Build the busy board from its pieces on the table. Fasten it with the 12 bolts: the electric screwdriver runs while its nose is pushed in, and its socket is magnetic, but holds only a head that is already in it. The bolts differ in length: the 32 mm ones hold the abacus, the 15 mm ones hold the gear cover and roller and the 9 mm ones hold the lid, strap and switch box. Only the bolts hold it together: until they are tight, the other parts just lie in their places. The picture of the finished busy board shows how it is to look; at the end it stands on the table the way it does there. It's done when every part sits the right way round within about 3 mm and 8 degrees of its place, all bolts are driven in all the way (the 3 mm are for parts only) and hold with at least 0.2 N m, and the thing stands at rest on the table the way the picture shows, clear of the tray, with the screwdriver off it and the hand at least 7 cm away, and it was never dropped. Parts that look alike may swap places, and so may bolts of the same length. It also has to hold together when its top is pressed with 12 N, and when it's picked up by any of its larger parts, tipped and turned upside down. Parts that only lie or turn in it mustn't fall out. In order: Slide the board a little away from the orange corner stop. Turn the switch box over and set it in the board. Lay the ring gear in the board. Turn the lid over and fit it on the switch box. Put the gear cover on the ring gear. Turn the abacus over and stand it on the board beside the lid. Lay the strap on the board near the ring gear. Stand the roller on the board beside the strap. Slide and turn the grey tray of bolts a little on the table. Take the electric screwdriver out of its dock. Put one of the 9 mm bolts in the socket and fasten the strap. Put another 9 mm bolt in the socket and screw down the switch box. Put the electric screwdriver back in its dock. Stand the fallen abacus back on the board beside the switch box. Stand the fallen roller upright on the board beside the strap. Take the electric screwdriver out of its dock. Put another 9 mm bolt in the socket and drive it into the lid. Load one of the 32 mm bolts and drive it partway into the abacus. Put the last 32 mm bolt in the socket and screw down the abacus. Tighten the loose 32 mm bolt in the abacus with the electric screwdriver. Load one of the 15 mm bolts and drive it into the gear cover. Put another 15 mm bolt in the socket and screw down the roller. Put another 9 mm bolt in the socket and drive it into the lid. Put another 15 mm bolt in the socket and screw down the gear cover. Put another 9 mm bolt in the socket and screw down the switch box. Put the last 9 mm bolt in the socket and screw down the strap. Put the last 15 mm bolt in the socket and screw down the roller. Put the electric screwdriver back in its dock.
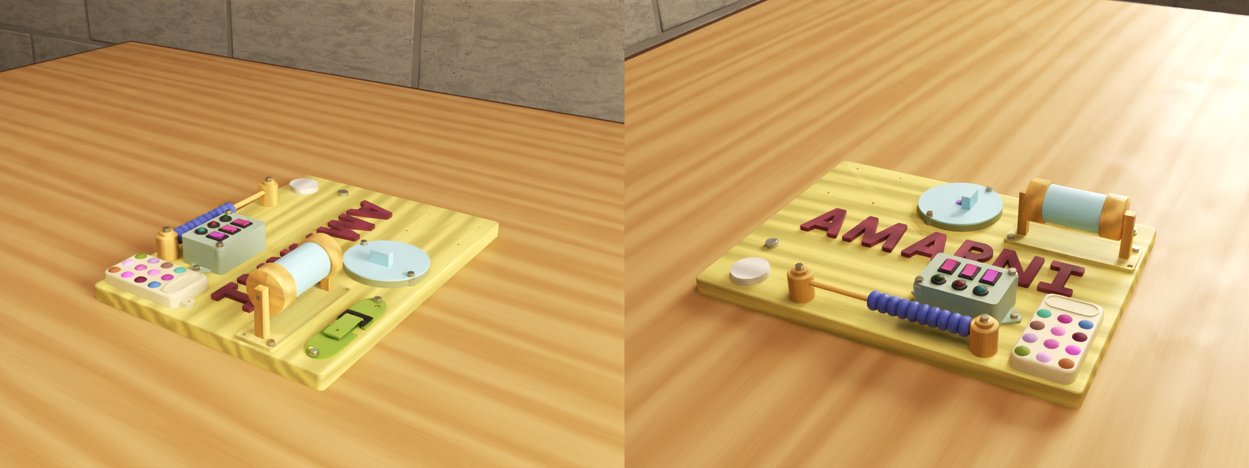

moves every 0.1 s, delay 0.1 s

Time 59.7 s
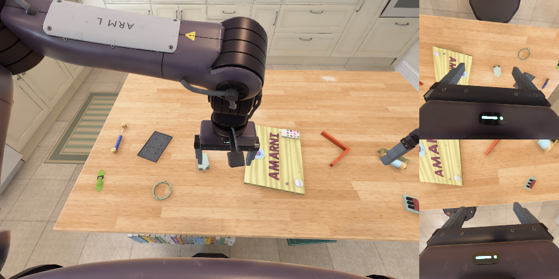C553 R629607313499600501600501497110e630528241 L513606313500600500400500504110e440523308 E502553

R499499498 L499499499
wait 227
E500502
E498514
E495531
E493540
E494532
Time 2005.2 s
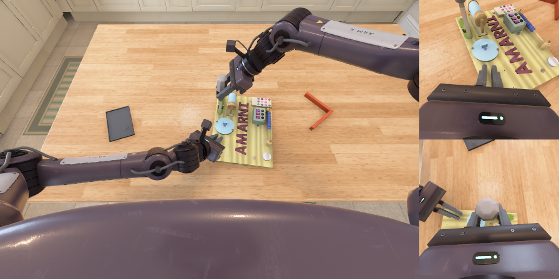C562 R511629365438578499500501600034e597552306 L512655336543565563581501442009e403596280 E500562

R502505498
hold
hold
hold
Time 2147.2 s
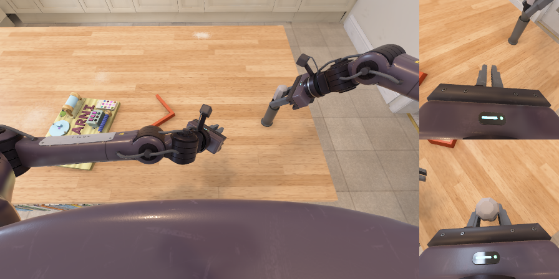C562 R560634360446579530550501587034e627556274 L512638336543565563582502442009e400585287 E500562

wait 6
R500499497500500499528
hold
R500499497499500500500
hold
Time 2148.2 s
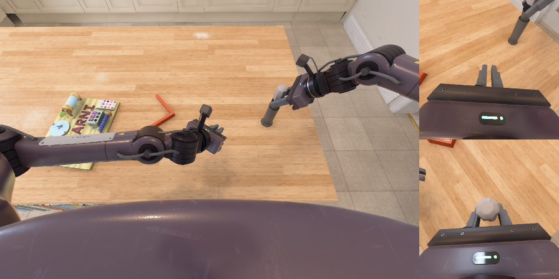C562 R560634360447579530550500587044e627556274 L512638336543565563582502442009e400585287 E500562

hold
hold
R499499499
R500497499
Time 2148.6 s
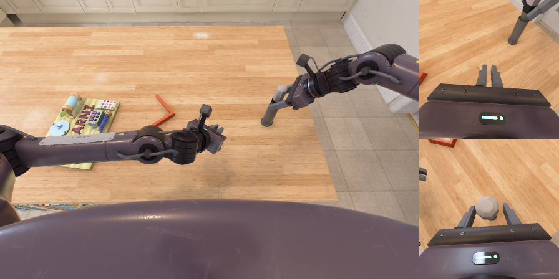C562 R560634360447579530550501587062e627556274 L512638336543565563582502442009e400585287 E500562

R502495498
R503493497
R505490495
R507486494
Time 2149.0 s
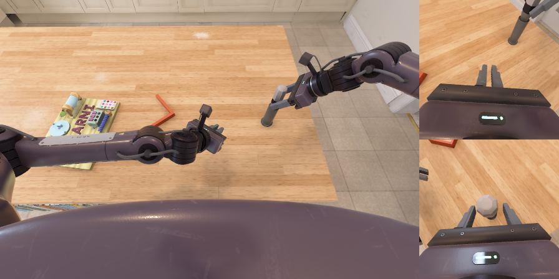C562 R562632359447579530550501587062e627555273 L512638336543565563582502442009e400585287 E500562

R509482493
R512479491
R513478492
R510482493
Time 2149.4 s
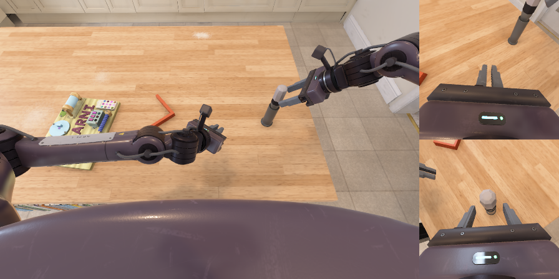C562 R567624357447579530550501587062e630553268 L512638336543565563582502442009e400586287 E500562

R506489495
R502495498
R500498499
hold
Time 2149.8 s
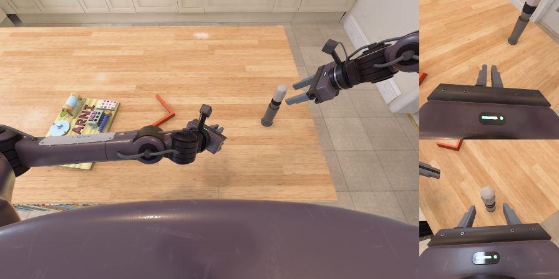C562 R569620355447579530550501587062e631552265 L512638336543565563582502442009e400585287 E500562

hold
hold
hold
hold
